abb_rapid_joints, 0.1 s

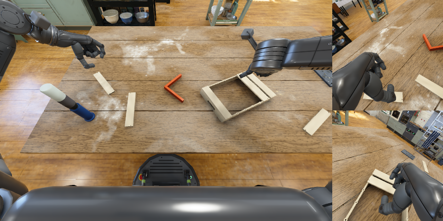R joints -37 130 32 119 56 -78 139, 522 -370 886, 30 -4 -95, 41 -89 17, 30, tips 16 16 107, 16 78 108, 6 44 74, -10 40 66, -21 39 59. L joints 73 61 -43 96 93 -76 9, 532 281 927, -15 -28 -95, -90 43 1, 25, tips 16 -18 110, 17 -74 107, 6 -43 74, -10 -40 65, -21 -39 59. Torso joints 185. Base. Head 0 53. Camera 143 1 1247, 46 0 -89, 0 -100 0
T_ROB_R: MoveAbsJ [-36.6,129.6,32.3,119.3,56.0,-78.1,138.7], vmax, fine, tool0;
T_ROB_R: g_MoveTo 29.7;
T_ROB_R: Set_thumb [16.1,16.1,107.0];
T_ROB_R: Set_index [15.9,77.8,107.6];
T_ROB_R: Set_middle [6.0,43.7,73.7];
T_ROB_R: Set_ring [-10.1,40.4,65.9];
T_ROB_R: Set_little [-21.5,39.3,59.3];
T_ROB_L: MoveAbsJ [72.6,60.9,-43.4,95.7,92.8,-76.1,8.9], vmax, fine, tool0;
T_ROB_L: g_MoveTo 25.3;
T_ROB_L: Set_thumb [15.9,-18.5,110.1];
T_ROB_L: Set_index [16.7,-74.3,106.6];
T_ROB_L: Set_middle [6.0,-43.2,73.5];
T_ROB_L: Set_ring [-9.7,-40.2,65.4];
T_ROB_L: Set_little [-21.5,-38.9,59.0];
Set_torso [184.6];
Set_base [0.0,0.0,0.0];
Set_head [0.1,53.3];

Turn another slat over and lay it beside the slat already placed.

T_ROB_R: MoveAbsJ [-36.5,129.7,32.3,119.4,56.1,-78.2,138.7], vmax, fine, tool0;
T_ROB_R: g_MoveTo 29.9;
T_ROB_R: Set_thumb [16.0,15.9,106.9];
T_ROB_R: Set_index [16.0,77.5,107.6];
T_ROB_R: Set_middle [6.0,44.0,73.5];
T_ROB_R: Set_ring [-10.1,40.5,65.1];
T_ROB_R: Set_little [-21.5,39.5,58.5];
T_ROB_L: MoveAbsJ [68.4,59.4,-43.1,87.0,96.2,-75.1,-9.0], vmax, fine, tool0;
T_ROB_L: g_MoveTo 29.0;
T_ROB_L: Set_thumb [15.7,-16.3,106.4];
T_ROB_L: Set_index [16.4,-77.9,107.2];
T_ROB_L: Set_middle [6.0,-43.3,74.3];
T_ROB_L: Set_ring [-9.8,-40.4,66.2];
T_ROB_L: Set_little [-21.5,-39.0,59.9];
Set_base [0.0,0.1,0.0];
